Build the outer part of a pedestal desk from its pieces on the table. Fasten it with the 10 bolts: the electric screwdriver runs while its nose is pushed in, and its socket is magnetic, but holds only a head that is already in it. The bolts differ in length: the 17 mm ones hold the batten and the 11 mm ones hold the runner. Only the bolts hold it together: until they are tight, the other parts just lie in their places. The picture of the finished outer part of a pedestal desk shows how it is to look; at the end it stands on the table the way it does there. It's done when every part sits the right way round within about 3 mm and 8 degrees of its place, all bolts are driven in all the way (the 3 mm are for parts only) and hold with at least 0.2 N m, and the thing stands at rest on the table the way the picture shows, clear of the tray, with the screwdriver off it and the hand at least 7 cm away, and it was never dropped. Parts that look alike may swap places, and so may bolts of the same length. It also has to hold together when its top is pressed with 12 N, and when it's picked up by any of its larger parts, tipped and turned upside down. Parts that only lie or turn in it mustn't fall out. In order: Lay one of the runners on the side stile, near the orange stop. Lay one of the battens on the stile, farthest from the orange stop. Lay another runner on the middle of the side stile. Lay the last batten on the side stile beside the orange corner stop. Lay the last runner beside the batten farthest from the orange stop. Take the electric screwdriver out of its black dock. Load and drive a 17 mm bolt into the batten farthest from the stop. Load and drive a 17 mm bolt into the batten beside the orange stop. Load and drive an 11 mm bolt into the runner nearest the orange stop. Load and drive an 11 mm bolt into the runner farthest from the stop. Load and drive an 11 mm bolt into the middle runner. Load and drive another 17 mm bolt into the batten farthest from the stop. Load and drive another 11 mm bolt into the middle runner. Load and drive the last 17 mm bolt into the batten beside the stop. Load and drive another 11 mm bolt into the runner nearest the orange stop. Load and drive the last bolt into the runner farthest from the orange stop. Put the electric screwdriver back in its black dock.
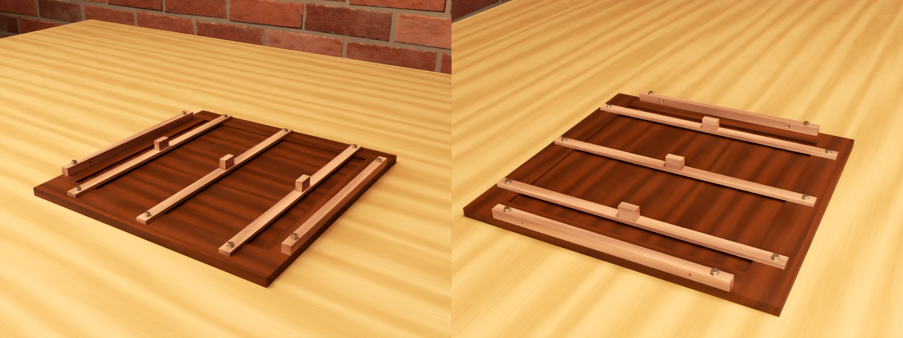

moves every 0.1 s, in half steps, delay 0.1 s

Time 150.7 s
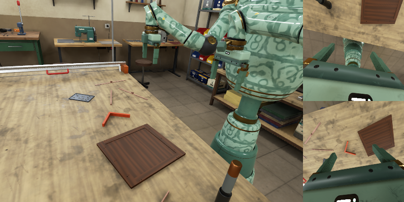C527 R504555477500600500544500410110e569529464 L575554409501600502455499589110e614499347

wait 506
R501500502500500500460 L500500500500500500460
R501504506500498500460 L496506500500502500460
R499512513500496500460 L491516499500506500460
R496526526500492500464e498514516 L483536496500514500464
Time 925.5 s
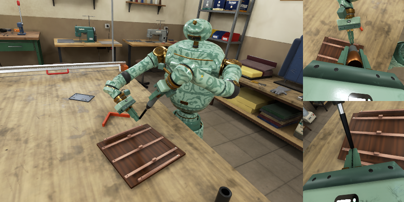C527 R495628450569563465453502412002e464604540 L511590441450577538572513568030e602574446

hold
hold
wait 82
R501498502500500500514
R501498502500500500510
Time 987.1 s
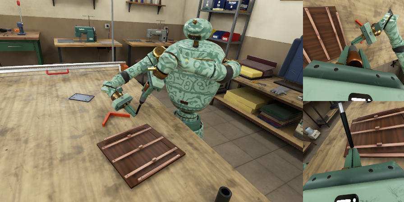C527 R491626458574549453442511420002e461608555 L499587445456585528490464593030e591558453

L503496507483558520500
L502494506484558518500
L501496502491536510500
L501496502501494497500
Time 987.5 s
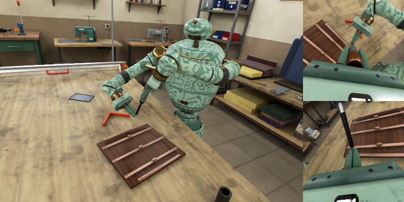C527 R491626458573549453442511420001e461608555 L500587445458583537536478591030e587560455

L503496501506476493500
L503496501505486496500
hold
L501496502
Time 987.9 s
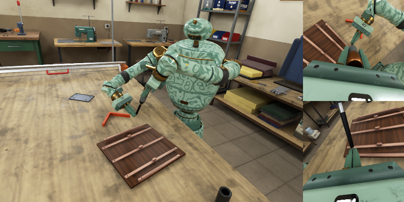C527 R491626458574549453442511420001e461608555 L500587445457583536530475592030e588561454

L503496501500500500500
L503496501
hold
hold
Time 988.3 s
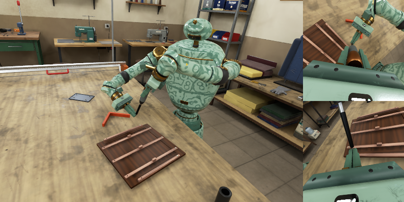C527 R491626458574549453442511420001e461608555 L500587445457583536530475592030e588560454

hold
hold
hold
hold
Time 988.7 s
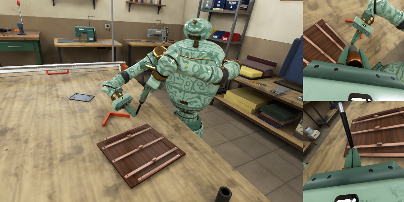C527 R491626458574549453442511420001e461608555 L499587445458583536530475592030e588560454

hold
hold
hold
hold
hold
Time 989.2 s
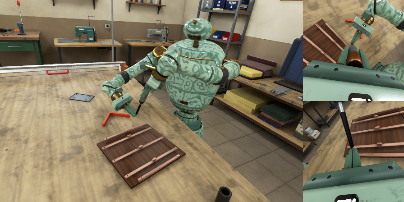C527 R491626458574549453442511420001e461608555 L499587445458583536530475592030e588560454

hold
hold
hold
hold
hold
hold
hold
hold
hold
hold
hold
hold
hold
hold
hold
hold
hold
hold
hold
hold
hold
hold
hold
hold
hold
hold
hold
hold
hold
hold
hold
hold
hold
hold
hold
hold
hold
hold
hold
hold
hold
hold
hold
L503496501
L503494501
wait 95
R501500502500502500514
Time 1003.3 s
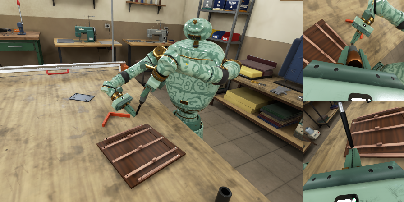C527 R491626458574549453442511420002e461608555 L499587445458583536530475592030e588560454

R501500502500502500510
hold
hold
R497496503 L502494499
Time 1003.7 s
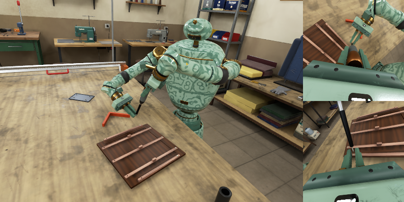C527 R491627458573549453441511420012e461608555 L500586445458583536530475592030e588560454

R488494507 L506488498
R476492519496496506500 L510480498494506496500
R463492531489488515500 L516476502482516488500
R453496544481480528500 L518480512473526483500
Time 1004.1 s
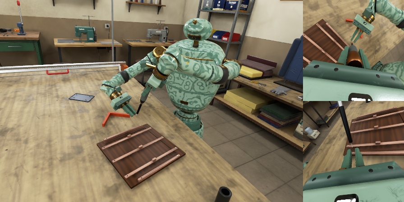C527 R488626460573550453442509419012e460607557 L501585445459584535531476592030e587558455

R448500551474472537500 L517494519468530481500
R443504555470466543500 L517504519469528483500
R442506557471462545500 L514504518475522487500
R442506557474460546497 L510502513481518491500
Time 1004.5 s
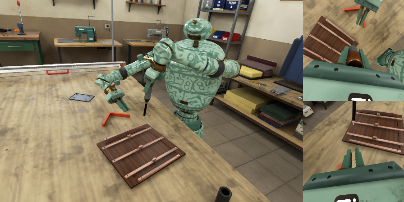C527 R476626471567560457460480411012e456604564 L504583448477595522547491588030e583553459

R442508557474458546500e489492531 L507500510487512495500
R441512560475456543500 L505498507492506497500e504492498
R442512562478454540500
R442508564478452540500
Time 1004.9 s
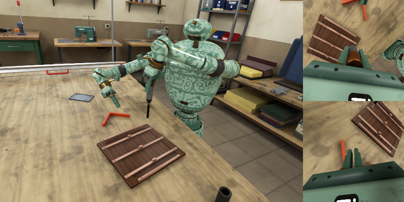C527 R463629483557573463500454411008e454602571 L505584450484598513555498583030e583552459

R442508564480450541500
R442510562482450540500 L501498502
R443512561485448537500
R442512562487446536500e501496523
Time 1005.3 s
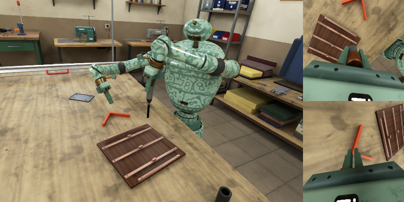C527 R450631497546583469545448428008e453598578 L505584450484598513555498583030e583551460

R441508560489446535500
R441506560491444534500
R441506560492444532500
R443506561494442531500
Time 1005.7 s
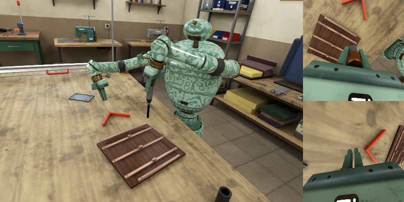C527 R436633510534591478582460459008e453597584 L505584450484598513555498583030e583551460

R442508564495440530500e503504518
R442506564497442529500
R442506564501440528500
R442506564503440527500
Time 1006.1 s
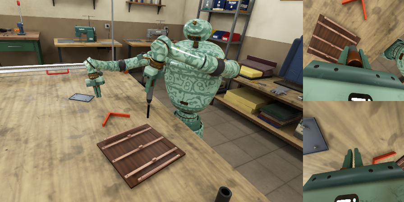C527 R423635523521597485598479502008e453597588 L505584450484598513555498583030e583551460

R445508560504440524500e509516505
R451508553507444521500
R455510547508450518500
R462514538506460515500
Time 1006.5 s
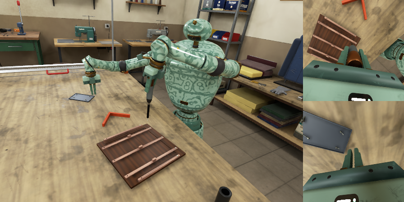C527 R410636536508600494589496545008e455599590 L505584450484598513555498583030e583551460

R470520528505472511500
R481522517505482507500e510526487
R492520508
R498514501
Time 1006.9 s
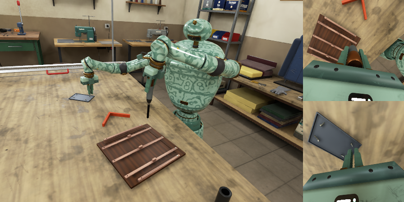C527 R403640542501600499576500564008e456604589 L505584450484598513555498583030e583551460

R500506500
hold
hold
hold
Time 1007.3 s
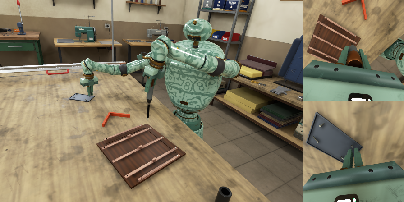C527 R403642542500600500576500565008e457605588 L505584450484598513555498583030e583551460

hold
hold
hold
hold
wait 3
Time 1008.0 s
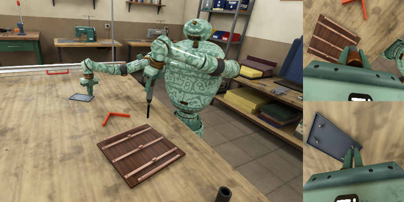C527 R403642542500600500576500565008e457605588 L505584450484598513555498583030e583551460

hold
hold
hold
hold
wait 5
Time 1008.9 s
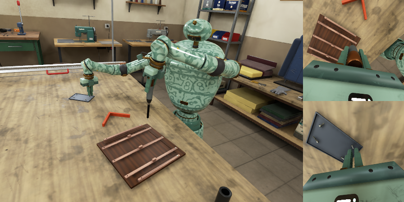C527 R403642542500600500576500565008e457605588 L505584450484598513555498583030e583551460

hold
hold
hold
hold
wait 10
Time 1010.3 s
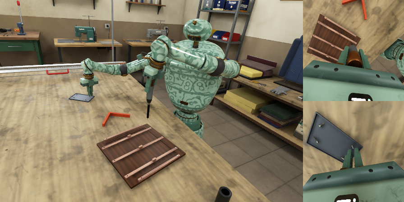C527 R403642542500600500576500565008e457605588 L505584450484598513555498583030e583551460

hold
hold
hold
hold
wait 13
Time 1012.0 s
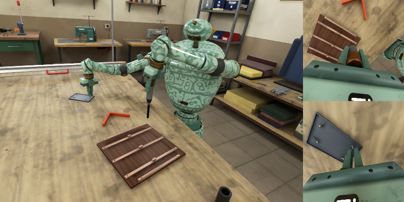C527 R403642542500600500576500565008e457605588 L505584450484598513555498583030e583551460

hold
R501502502500496500500
R501504502500494500500
R500506500498492501500
R498508501498492501500
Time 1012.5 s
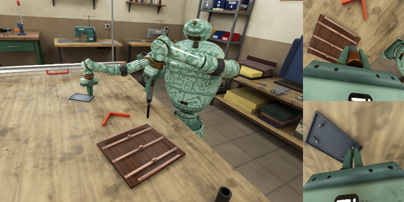C527 R403643542501600500575500567008e457606588 L505584450484598513555498583030e583551460

R498508501500492500500
R500506500500494500500
R502506499
R502506499
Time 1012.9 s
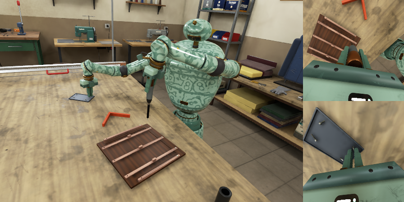C527 R403645542501600499571500571008e458607587 L505584450484598513555498583030e583551460

R502504499
R500502500
R501500502
hold
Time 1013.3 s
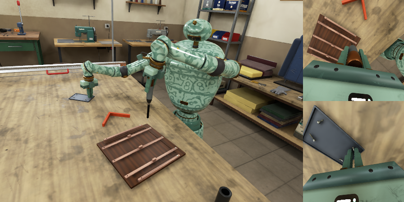C527 R403646541501600499571500571008e458608586 L505584450484598513555498583030e583551460

hold
hold
hold
hold
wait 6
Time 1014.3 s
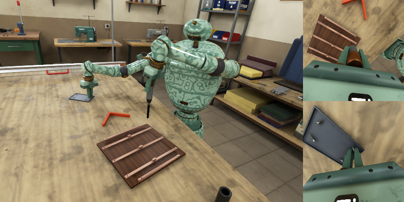C527 R403646541500600499571501571008e458608587 L505584450484598513555498583030e583551460

hold
hold
hold
hold
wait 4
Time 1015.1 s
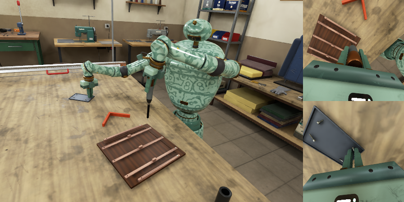C527 R403646541500600499571501571008e458608587 L505584450484598513555498583030e583551460

hold
hold
hold
hold
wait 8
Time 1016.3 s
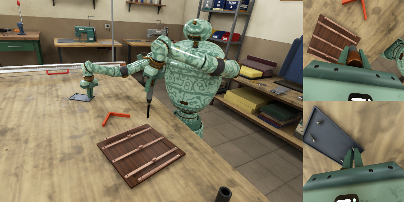C527 R403646541500600499571501571008e458608587 L505584450484598513555498583030e583551460

hold
hold
hold
hold
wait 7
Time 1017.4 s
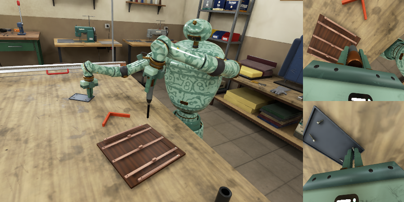C527 R403646541500600499571501571008e458608587 L505584450484598513555498583030e583551460

hold
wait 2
R500500500500500500493
hold
R503500501
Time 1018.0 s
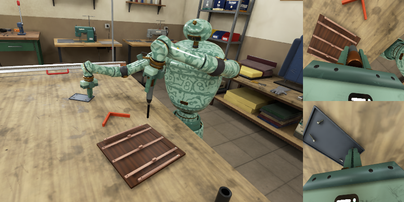C527 R403646541500600499571500571002e458608586 L505584450484598513555498583030e583551460

hold
hold
R501492502
R501482502
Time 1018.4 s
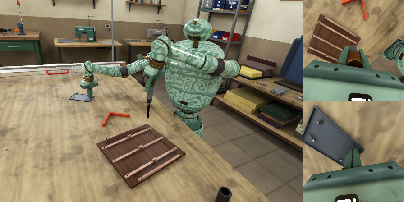C527 R403646541500600499571500571002e458608587 L505584450484598513555498583030e583551460

R513470490
R533462475
R553462462e488468523
R570468451
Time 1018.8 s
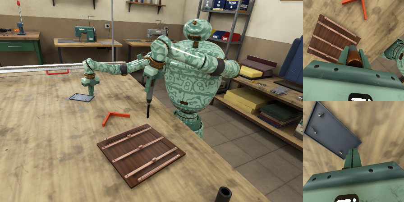C527 R407639538500600499571501571002e457605588 L505584450484598513555498583030e583551460

R577476446
R576480444
R577484446
R577482446e492492477
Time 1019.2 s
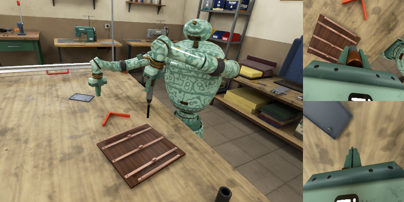C527 R423635526500600499571501571002e454599590 L505584450484598513555498583030e583551460

R579478445
R581476444
R580478442
R581478440e495500443
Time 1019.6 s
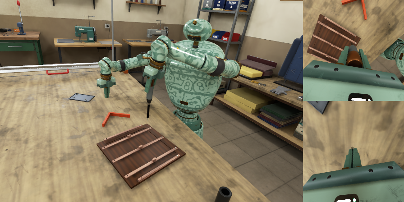C527 R440630514500600499571501571002e452596584 L505584450484598513555498583030e583551460

R578480439
R576484439e495486437
R575484442
R576484444
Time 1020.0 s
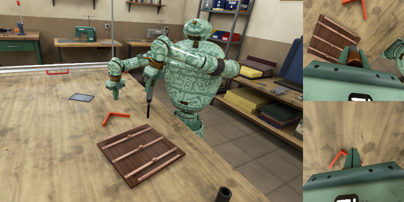C527 R457627501500600500571500571002e451595572 L505584450484598513555498583030e583551460

R576484444
R573482443e506478428
R569484447
R562486452
